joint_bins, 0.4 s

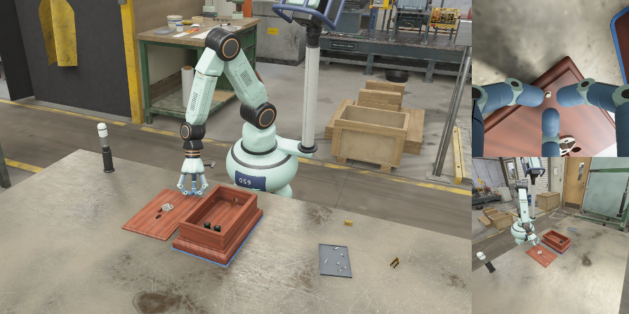R joints 31 18 139 86 22 -137, 319 -129 18, 31 15 -94, 86 38 35, 16, tips 0 -16 133, 14 8 132, -14 8 132. Torso joints 180. Base. Camera 1561 565 907, -82 -34 -45, -39 92 2

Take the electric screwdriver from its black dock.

128 127 128 126 128 130 36 128 128 128 128 128 128 128 128 128 128 128 128 128
